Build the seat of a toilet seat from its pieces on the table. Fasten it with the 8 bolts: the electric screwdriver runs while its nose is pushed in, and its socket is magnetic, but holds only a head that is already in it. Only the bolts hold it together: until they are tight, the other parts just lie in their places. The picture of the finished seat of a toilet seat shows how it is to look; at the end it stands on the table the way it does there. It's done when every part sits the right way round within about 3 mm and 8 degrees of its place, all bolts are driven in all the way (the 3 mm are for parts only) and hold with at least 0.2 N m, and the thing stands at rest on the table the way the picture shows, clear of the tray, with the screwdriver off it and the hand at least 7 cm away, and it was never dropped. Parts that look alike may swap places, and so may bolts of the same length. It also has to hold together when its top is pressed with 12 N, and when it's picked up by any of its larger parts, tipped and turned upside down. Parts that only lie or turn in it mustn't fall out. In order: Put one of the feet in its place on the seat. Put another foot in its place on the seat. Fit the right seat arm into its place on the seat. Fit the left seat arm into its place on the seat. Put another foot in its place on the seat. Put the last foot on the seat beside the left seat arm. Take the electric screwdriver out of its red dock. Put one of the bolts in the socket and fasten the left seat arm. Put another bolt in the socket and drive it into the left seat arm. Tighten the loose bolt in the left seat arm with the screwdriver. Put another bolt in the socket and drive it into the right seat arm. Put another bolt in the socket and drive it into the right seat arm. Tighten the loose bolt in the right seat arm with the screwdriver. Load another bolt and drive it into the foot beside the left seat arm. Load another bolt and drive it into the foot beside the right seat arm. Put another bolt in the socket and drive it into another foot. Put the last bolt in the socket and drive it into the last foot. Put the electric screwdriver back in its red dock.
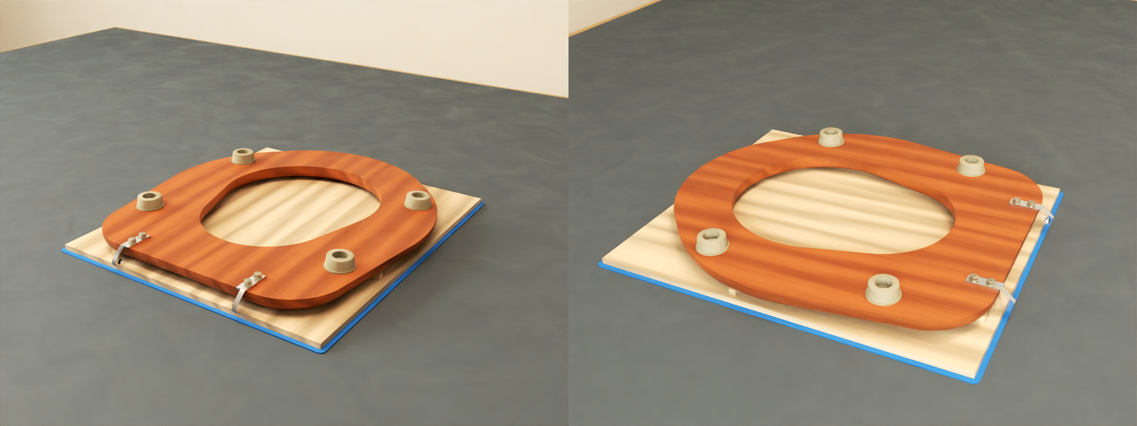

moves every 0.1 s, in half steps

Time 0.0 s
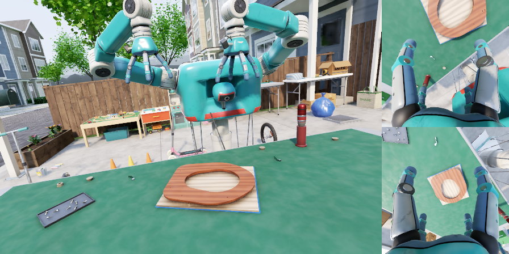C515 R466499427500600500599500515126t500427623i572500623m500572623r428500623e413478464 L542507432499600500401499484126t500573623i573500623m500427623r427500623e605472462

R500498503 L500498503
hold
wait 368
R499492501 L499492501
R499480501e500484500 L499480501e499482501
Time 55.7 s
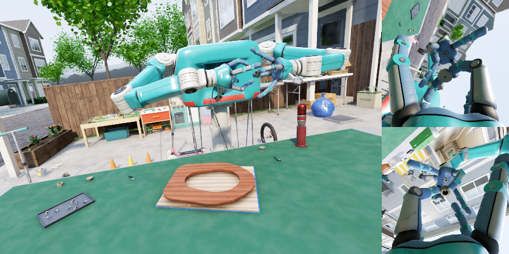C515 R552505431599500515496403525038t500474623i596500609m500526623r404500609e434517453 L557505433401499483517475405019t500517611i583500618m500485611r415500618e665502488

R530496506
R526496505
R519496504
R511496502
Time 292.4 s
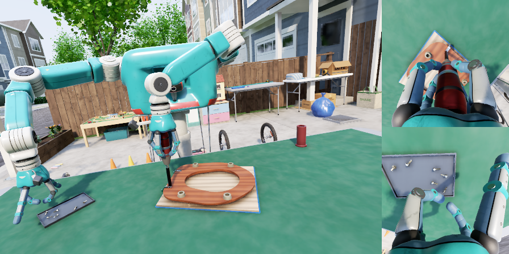C515 R372585390500600499400500496009t500489611i596500608m500512611r408500612e349488444 L474558401495600500405495530028t500524622i518500622m500482623r476500622e534475434

Li463502471m504536473r540502468
Li463502471m504536473r540502468
Li463502471m504536473r540502468
Li463502471m504536473r540502468
Li463502471m504536473r540502468
Li463502471m504536473r540502468
Li463502471m504536473r540502468
L500494503i463502471m504536473r540502468
L500492503i463502471m504536473r540502468
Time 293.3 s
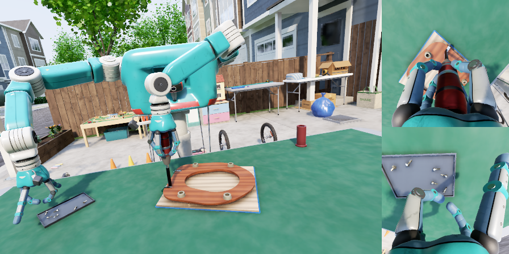C515 R372585390500600499400500496009t500489611i596500608m500512611r408500612e349488444 L474558401495600500405495530028t500524622i518500622m500482623r476500622e534475434

L499490501i463502471m504536473r540502468
L499488501i463502471m504536473r540502468
Li463502471m504536473r540502468
Li463502471m504536473r540502468
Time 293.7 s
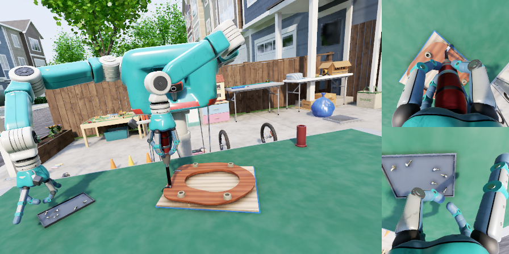C515 R372585390500600499400500496009t500489611i596500608m500512611r408500612e349488444 L474557401495600500405495530028t500524622i518500622m500482623r476500622e534475434

L500494500i463502471m504536473r540502468
Li463502471m504536473r540502468
L499496501i463502471m504536473r540502468
L499500501i463502471m504536473r540502468
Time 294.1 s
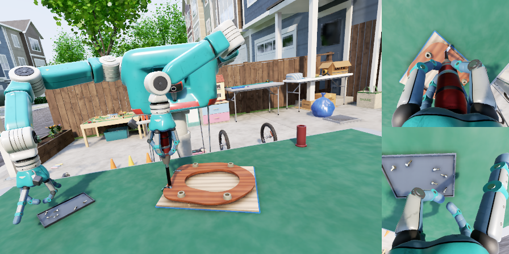C515 R372585390500600499400500496009t500489611i596500608m500512611r408500612e349488444 L474557401495600500405495530028t500524622i518500622m500482623r476500622e534475434

Li463502471m504536473r540502468
L500498503i463502471m504536473r540502468
Li463502471m504536473r540502468
Li463502471m504536473r540502468
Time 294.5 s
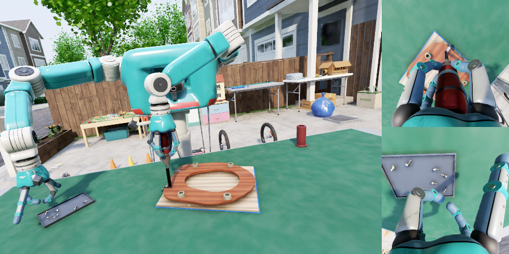C515 R372585390500600499400500496009t500489611i596500608m500512611r408500612e349488444 L474558401495600500405495530028t500524622i518500622m500482623r476500622e534475434

Li463502471m504536473r540502468
Li463502471m504536473r540502468
Li463502471m504536473r540502468
Li463502471m504536473r540502468
Li463502471m504536473r540502468
Li463502471m504536473r540502468
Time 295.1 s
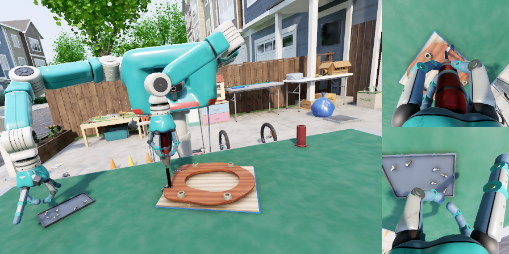C515 R372585390500600499400500496009t500489611i596500608m500512611r408500612e349488444 L474558401495600500405495530028t500524622i518500622m500482623r476500622e534475434

Li463502471m504536473r540502468
Li463502471m504536473r540502468
Li463502471m504536473r540502468
Li463503471m504536473r540502468
Li463503471m504536473r540502468
L500496503i463503471m504536473r540502468
L499500501i463503471m504536473r540502468
L499502501i463503471m504536473r540502468
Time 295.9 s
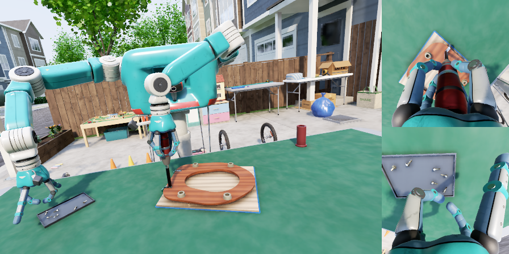C515 R372585390500600499400500496009t500489611i596500608m500512611r408500612e349488444 L474558401495600500405495530028t500524622i518500622m500482623r476500622e534475434

L500506503i463503471m504536473r540502469
L501506501i463503471m504536473r540502468
L501506501i463503471m504536473r540502468
Li463503471m504536473r540502468
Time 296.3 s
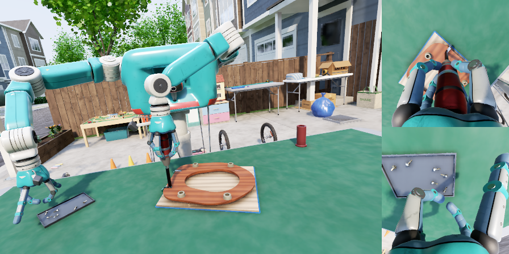C515 R372585390500600499400500496009t500489611i596500608m500512611r408500612e349488444 L474559401495600500405495530028t500524622i518500622m500482623r476500622e534476434

Li463503471m504536473r540502469
Li463503471m504536473r540502469
L501506501i463503471m504536473r540502469
Li463503471m504536473r540502469
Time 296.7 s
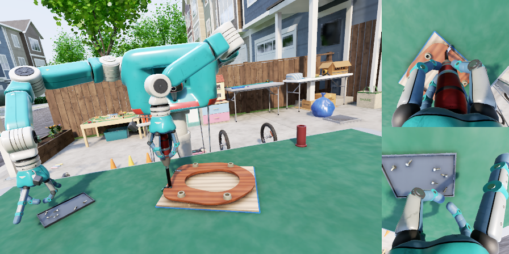C515 R372585390500600499400500496009t500489611i596500608m500512611r408500612e349488444 L474559401495600500405495530028t500524622i518500622m500482623r476500622e534476434

L502504504i463503471m504536473r540502469
Li463503471m504536473r540502469
L500504503i463503471m504536473r540502469
Li463503471m504536473r540502469
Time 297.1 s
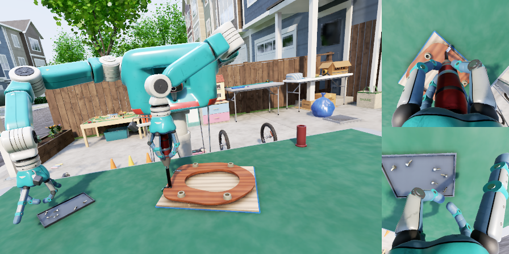C515 R372585390500600499400500496009t500489611i596500608m500512611r408500612e349488444 L474559401495600500405495530028t500524622i518500622m500482623r476500622e534476434

Li463503471m504536473r540502469
Li463503471m504536473r540502469
L500506503i463503471m504536473r540502469
Li463503471m504536473r540502469
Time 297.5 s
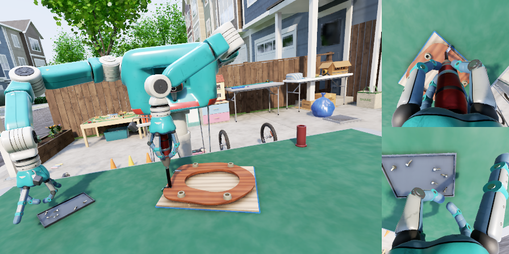C515 R372585390500600499400500496009t500489611i596500608m500512611r408500612e349488444 L474559401495600500405495530028t500524622i518500622m500482623r476500622e533476434

Li463503471m504536473r540502469
Li463503471m504536473r540502469
Li463503471m504536473r540502469
Li463503471m504536473r540502469
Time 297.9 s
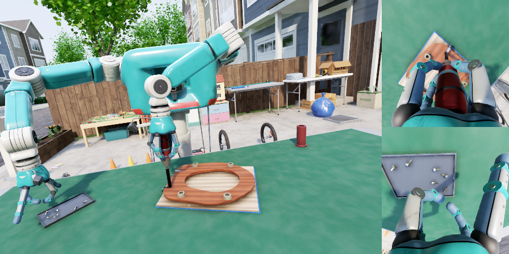C515 R372585390500600499400500496009t500489611i596500608m500512611r408500612e349488444 L474559401495600500405495530028t500524622i518500622m500482623r476500622e533476434

Li463503471m504536473r540502469
L500506503i463503471m504536473r540503469
Li463503471m504536473r540503469
Li463503471m504536473r540503469
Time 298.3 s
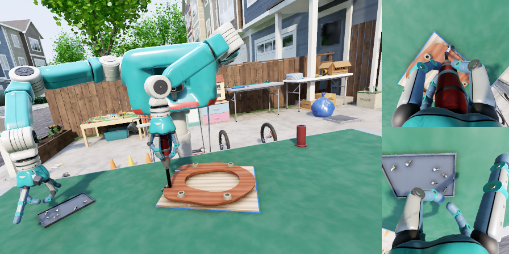C515 R372585390500600499400500496009t500489611i596500608m500512611r408500612e349488444 L474559401495600500405495530028t500524622i518500622m500482623r476500622e533477434

Li463503471m504536473r540503469
Li463503471m504536473r540503469
Li463503471m504536473r540503469
Li463503471m504536473r540503469
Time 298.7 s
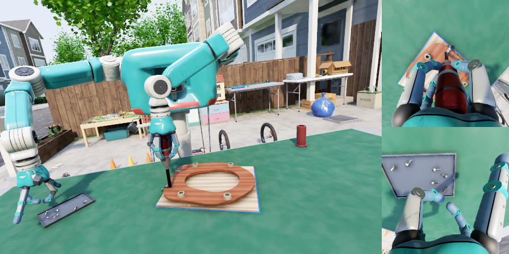C515 R372585390500600499400500496009t500489611i596500608m500512611r408500612e349488444 L474560401495600500405495530028t500524622i518500622m500482623r476500622e533477434

L501504501i463503471m504536473r540503469
Li463503471m504536473r540503469
L502506504i463503471m504536473r540503469
L502506504i463503471m504536473r540503469
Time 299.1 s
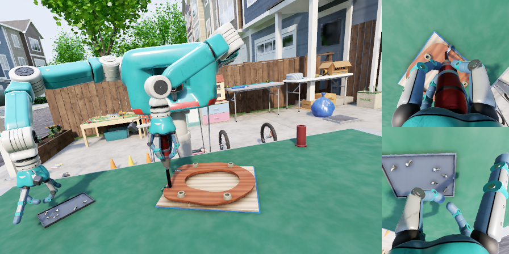C515 R372585390500600499400500496009t500489611i596500608m500512611r408500612e349488444 L474560401495600500405495530028t500524622i518500622m500482623r476500622e533477434

Li463503471m504536473r540503469
Li463503471m504536473r540503469
Li463503471m504536473r540503469
Li463503471m504536473r540503469
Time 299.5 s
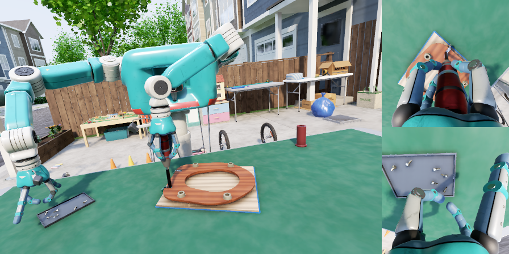C515 R372585390500600499400500496009t500489611i596500608m500512611r408500612e349488444 L474560401495600500405495530028t500524622i518500622m500482623r476500622e533477434

Li463503471m504536473r540503469
Li463503471m504536473r540503469
Li463503471m504536473r540503469
Li463503471m504536473r540503469
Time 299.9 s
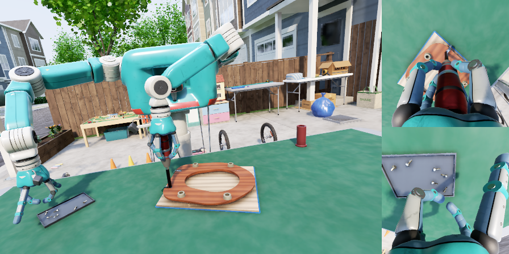C515 R372585390500600499400500496009t500489611i596500608m500512611r408500612e349488444 L474560401495600500405495529028t500524622i517500622m500482623r476500622e533477434

Li463503471m504536473r540503469
Li463503471m504536473r540503469
Li463503471m504536473r540503469
Li463503471m504536473r540503469
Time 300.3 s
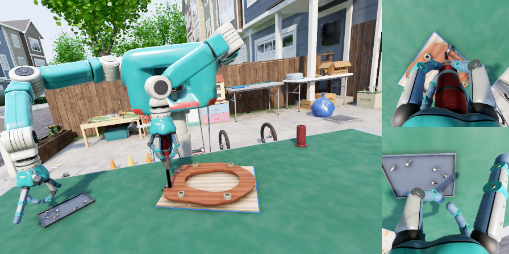C515 R372585390500600499400500496009t500489611i596500608m500512611r408500612e349488444 L474560401495600500405495530028t500524622i517500622m500482623r476500622e533477434

Li463503471m504536473r540503469
Li463503471m504536473r540503469
L500500503i463503471m504536473r540503469
L500494503i463503471m503536473r540503469
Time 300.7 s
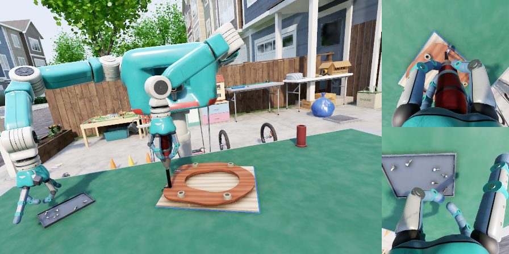C515 R372585390500600499400500496009t500489611i596500608m500512611r408500612e349488444 L474560401495600500405495530028t500524622i517500622m500482623r476500622e533477434

L503486503i463503471m503536473r540503469
L500480503i463503471m503536474r540503469
L494478503i463503471m503536473r540503469
R500496503 L487480505i463503471m503536473r540503469
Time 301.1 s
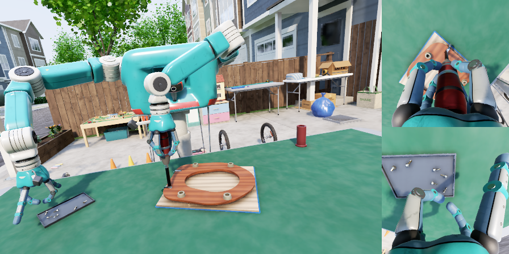C515 R372586390500600499400500496009t500489611i596500608m500512611r408500612e349488444 L474557401495600500405495530028t500524622i517500622m500482623r476500622e534475434

L486488506i463503471m503536473r540503469
L487492505i463503471m503536473r540503469
Li463503471m503536473r540503469
Li463503471m503536473r540503469
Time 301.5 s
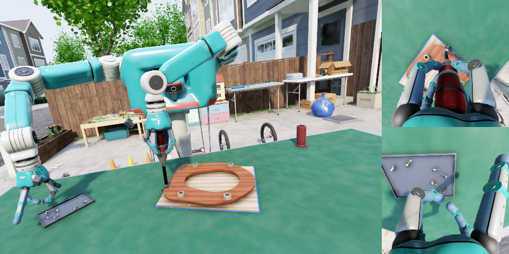C515 R372586390500600499400500496009t500489611i596500608m500512611r408500612e349488444 L471556402495600500405495530028t500524622i517500622m500482623r476500622e532475434

Li463503471m503536473r540503469
Li463503471m503536473r540503469
Li463503471m503536473r540503469
Li463503471m503536473r540503469
Li463503471m503536473r540503469
Li463503471m503536473r540503469
Li463503471m503536473r540503469
Li463503471m503536473r541503469
Li463503471m503536473r541503469
Li463503471m503536473r540503469
L499496501i463503471m503536473r541503469
Li463503471m503536473r541503469
L500498503i463503471m503536473r541503469
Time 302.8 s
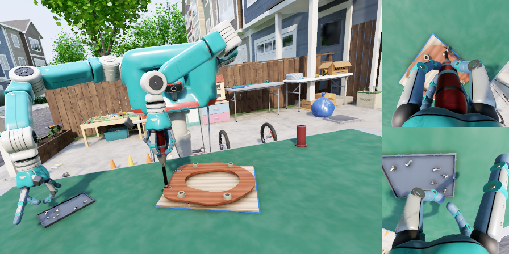C515 R372586390500600499400500496009t500489611i596500608m500512611r408500612e349488444 L471556402495600500405495530028t500524622i517500622m500482623r476500622e532475434

L500502503i463503471m503536473r541503468
L500504503i463503471m503536473r541503468
L499502501i463503471m503536473r541503468
L499502501i463503471m503536473r541503469
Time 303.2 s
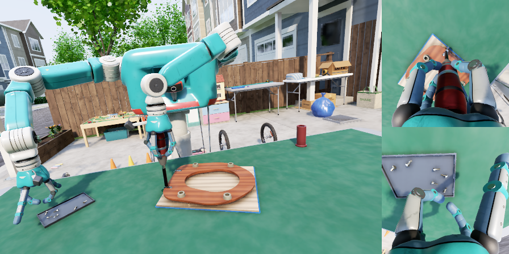C515 R372586390500600499400500496009t500489611i596500608m500512611r408500612e349488444 L471558402495600500405495530028t500524622i517500622m500482623r476500622e531476434

L500502503i463503471m503536473r541503469
L500504503i463503471m503536473r541503469
L501508501i463503471m503536473r541503469
L501510501i463503471m503536473r541503469
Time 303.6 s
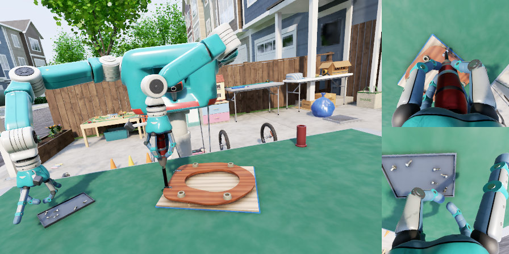C515 R372585390500600499400500496009t500489611i596500608m500512611r408500612e349488444 L471559402495600500405495530028t500524622i517500622m500482623r476500622e531477434

Li463503471m503536473r541503469
L502506504i463503471m503536473r541503469
Li463503471m503536473r541503469
Li463503471m503536473r541503469
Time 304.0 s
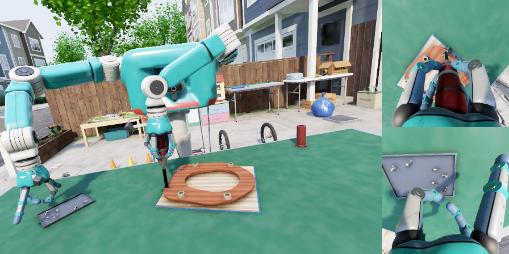C515 R372586390500600499400500496009t500489611i596500608m500512611r408500612e349488444 L471559402495600500405495530028t500524622i517500622m500482623r476500622e531477434

L501506501i463503471m503536473r541503468
Li463503471m503536473r541503468
Li463503471m503536473r541503469
L500506503i463503471m503536473r541503469
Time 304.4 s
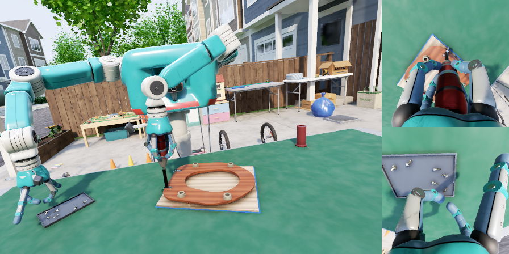C515 R372586390500600499400500496009t500489611i596500608m500512611r408500612e349488444 L471560402495600500405495530028t500524622i517500622m500482623r476500622e531477434

Li463503471m503536473r541503469
Li463503471m503536473r541503469
L501504501i463503471m503536473r541503468
Li463503471m503536473r541503468
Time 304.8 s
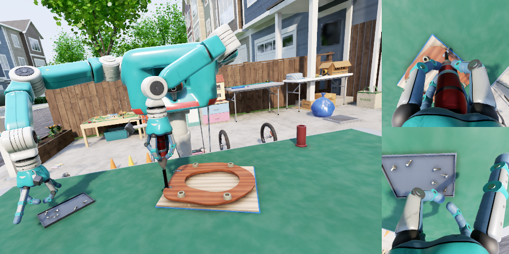C515 R372585390500600499400500496009t500489611i596500608m500512611r408500612e349488444 L471560401495600500405495530028t500524622i517500622m500482623r476500622e531478434

Li463503471m503536473r541503469
Li463503471m503536473r541503469
Li463503471m503536473r541503469
Li463503471m503536473r541503468
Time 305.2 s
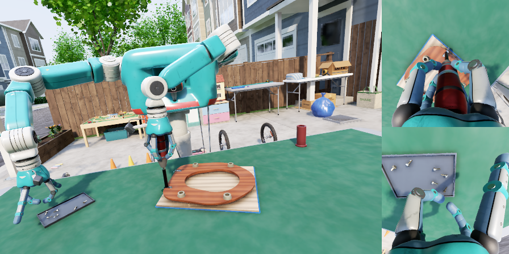C515 R372585390500600499400500496009t500489611i596500608m500512611r408500612e349488444 L471560401495600500405495530028t500524622i517500622m500482623r476500622e531478434

Li463503471m503536473r541503468
Li463503471m503536473r541503468
Li463503471m503536473r541503468
Li463503471m503536473r541503468
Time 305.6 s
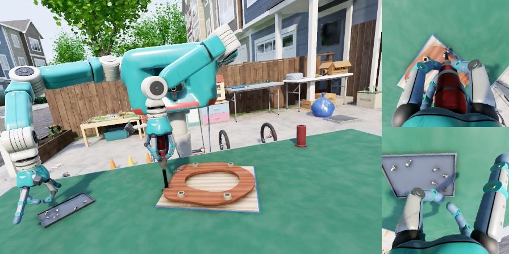C515 R372585390500600499400500496009t500489611i596500608m500512611r408500612e349488444 L471560402495600500405495530028t500524622i517500622m500482623r476500622e531478434

Li463503471m503536473r541503468
Li463503471m503536473r541503468
Li463503471m503536473r541503468
L500500503i463503471m503536473r541503468
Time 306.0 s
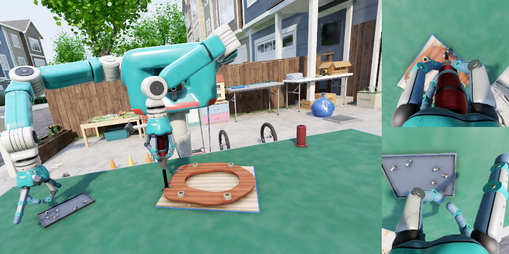C515 R372585390500600499400500496009t500489611i596500608m500512611r408500612e349488444 L471560402495600500405495530028t500524622i517500622m500482623r476500622e531478434

L500498503i463503471m503536473r541503468
L500492503i463503471m503536473r541503468
L501488501i463503471m503536473r541503468
L501486501i463503471m503536473r541503468
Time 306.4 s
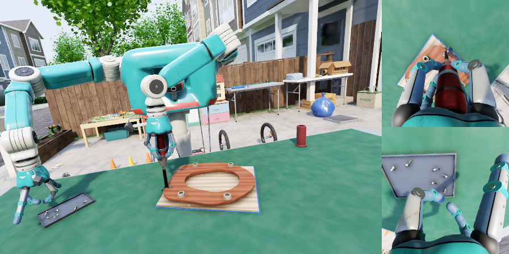C515 R372586390500600499400500496009t500489611i596500608m500512611r408500612e349489444 L471559402495600500405495530028t500524622i517500622m500482623r476500622e531477434

L500480503i463503471m503536473r541503468
L500478503i463503471m503536473r541503468
L500486503i463503471m503536473r541503468
Li463503471m503536473r541503468
Li463503471m503536473r541503468
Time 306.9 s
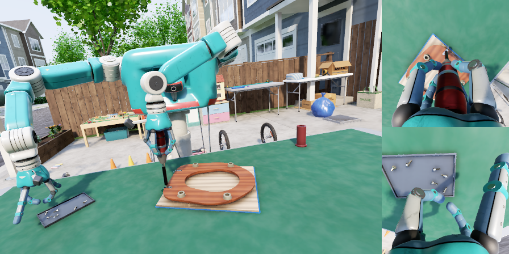C515 R372586390500600499400500496009t500489611i596500608m500512611r408500612e349488444 L471556402495600500405495530028t500524622i517500622m500482623r476500622e532475434

Li463503471m503536473r541503468
L500494503i463503471m503536473r541503468
Li463503471m503536473r541503468
Li463503471m503536473r541503468
Li463503471m503536473r541503468
Li463503471m503536473r541503468
Li463503471m503536473r541503468
Li463503471m503536473r541503468
Li463503471m503536473r541503468
Li463503471m503536473r541503468
Li463503471m503536473r541503468
Li463503471m503536473r541503468
Li463503471m503536473r541503468
Li463503471m503536473r541503468
Li463503471m503536473r541503468
Li463503471m503536473r541503468
Li464503471m503536473r541503468
Li464503471m503536473r541503468
Li464503471m503536473r541503468
Li464503472m503536473r541503468
Li464503472m503536473r541503468
Li464503472m503536473r541503468
Li463503471m503536473r541503468
Li463503472m503536473r541503468
Li464503472m503536473r541503468
Li464503472m503536473r541503468
Li464503472m503536473r541503468
Li464503472m503536473r541503468
Li464503472m503536473r541503468
Li464503472m503536473r541503468
Li464503472m503536473r541503468
Li464503472m503536473r541503468
Li464503472m503536473r541503468
Li464503472m503536473r541503468
Li464503472m503536473r541503468
Li464503472m503536473r541503468
Li464503472m503536473r541503468
Li464503472m503536473r541503468
Li464503472m503536473r541503468
Li464503472m503536473r541503468
Li464503472m503536473r541503468
Li464503472m503536473r541503468
Li464503472m503536473r541503468
Li464503472m503536473r541503468
Li464503472m503536473r541503468
Li464503472m503536473r541503468
R499498501 L500490503i464503472m503536473r541503468
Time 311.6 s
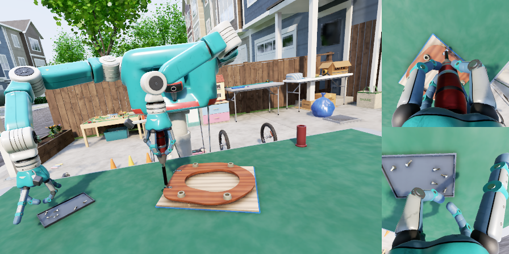C515 R372586390500600499400500496009t500489611i596500608m500512611r408500612e349488444 L471556402495600500405495530028t500524622i517500622m500482623r476500622e532475434

R499504501 L500480503i464503472m503536473r541503468
R500514503500498500500 L501470501i464503472m503536473r541503468
R500522503500496500500 L501462501i464504472m503536473r541503468
R501528501500496500500 L501462501i464504472m503536473r541503468
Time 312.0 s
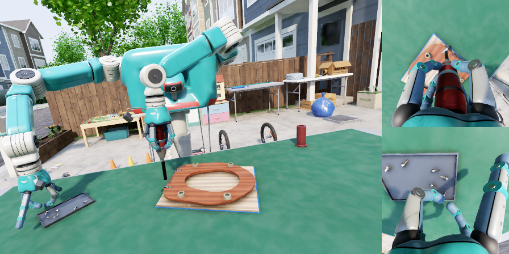C515 R372590390500600499400500494009t500489611i596500608m500512611r408500612e350491444 L471551402495600500405495530028t500524622i517500622m500482623r476500622e533472434

R500528500 L500474503i464504472m503536473r541503468
R501524501500498500500 L500486503i464504472m503536473r541503468
R500518500 L500490503i464504472m503536473r541503468
R500512500 Li464504472m503536473r541503468
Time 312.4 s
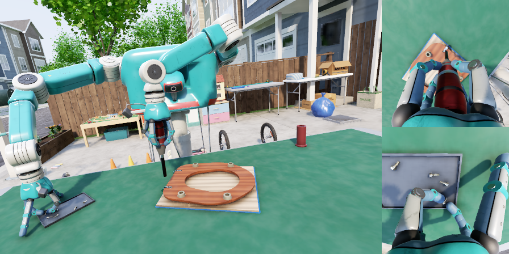C515 R372596390500600500400500493009t500489611i596500608m500511611r408500612e351495442 L471549402495600500405495530028t500524622i517500622m500482623r476500622e533470434

R499506501 Li464504472m503536473r541503468
R500506503 Li464504472m503536473r541503468
Li464504472m503536473r541503468
Rt500504501m500497502r495500496 Li464504472m503536473r541503468
Li464504472m503536473r541503468
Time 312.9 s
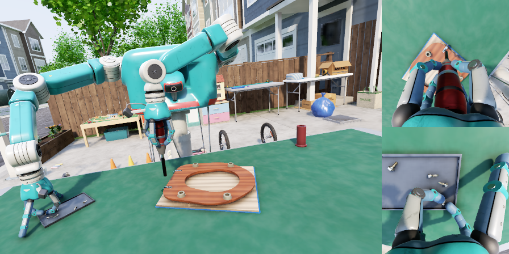C515 R372596390499600499400499493006t500490611i596500608m500510610r408500612e352496442 L472549402495600500405495530028t500524622i517500622m500482623r476500622e533470434

Rt500504501 Li464504472m503536473r541503468
Rt500505500m500496501 Li464504472m503536473r541503468
Rm500496500 Li464504472m503536473r541503468
Rt500500501m500499500 Li464504472m503536473r541503468
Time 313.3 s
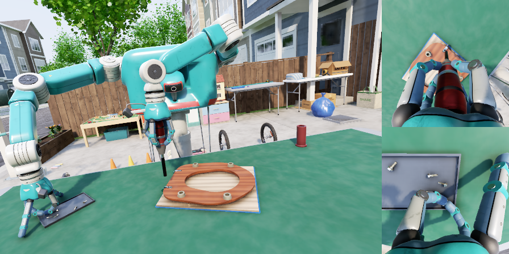C515 R371596390499600499400499493000t500495611i596500608m500507611r404500609e352496442 L472549402495600500405495530028t500524622i517500622m500482623r476500622e533470434

Rt500501498i499500501m500497497r501500500 Li464504472m503536473r541503468
Rt500502497i497500502m500495496r502500502 Li464504472m503536473r541503468
Ri496500504r503500503 Li464504472m503536473r541503468
Rt500503498i496500503r503500502 Li464504472m503536473r541503468
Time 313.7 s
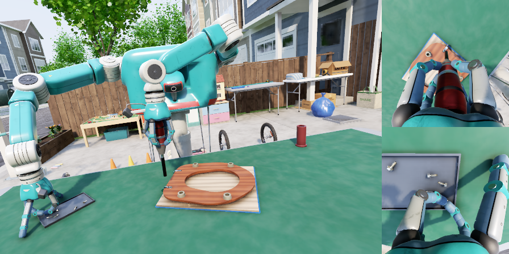C515 R371596390499600499400499493000t500495610i594500611m500506610r407500611e352496442 L472549402495600500405495530028t500524622i517500622m500482623r476500622e533470434

R503504506t500504498i495500504m500495497r503500502 Li464504472m503536473r541503468
R503502506i495500504m500494497r504500503 Li464504472m503536473r541503468
R502498507t500505497i495500504m500493496r506500504 Li464504472m503536473r541503468
R502492507i494500504 Li464504472m503536473r541503468
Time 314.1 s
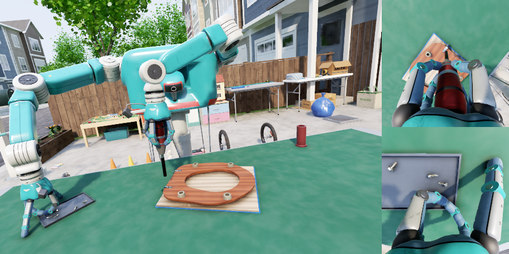C515 R372596390499600499400499493000t500495611i589500615m500507610r411500614e352495442 L471549402495600500405495530028t500524622i517500622m500482623r476500622e533470434

R499482504t500505496i494500504m500492495r506500504 Li464504472m503536473r541503468
R499468501r506500504 Li464504472m503536473r541503468
R500458503i495500503r506500503 Li464504472m502536473r541503468
R500456503r505500503 Li464504472m502536473r541503468
